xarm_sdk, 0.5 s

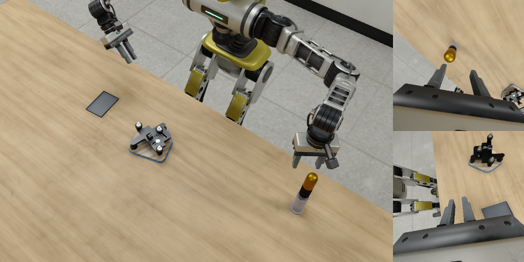R 350 -204 175, 1 62 -78, 100 -1 1, 18. L 417 550 258, 0 0 -100, 59 -81 0, 56. Base. Camera 1108 647 1228, -49 -34 -80, -60 80 2
right.set_servo_cartesian([350.3, -204.2, 174.9, 179.6, -38.6, 89.9])
right.set_gripper_position(138)
left.set_servo_cartesian([417.4, 550.1, 257.5, 180.0, -0.2, 36.1])
left.set_gripper_position(431)
base.move(0.0, 0.0, 0.0)

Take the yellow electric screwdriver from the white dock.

right.set_servo_cartesian([350.1, -204.2, 174.9, 179.4, -38.8, 90.0])
left.set_servo_cartesian([408.9, 580.6, 256.7, 180.3, -0.2, 40.0])
base.move(0.0, -0.1, 0.0)
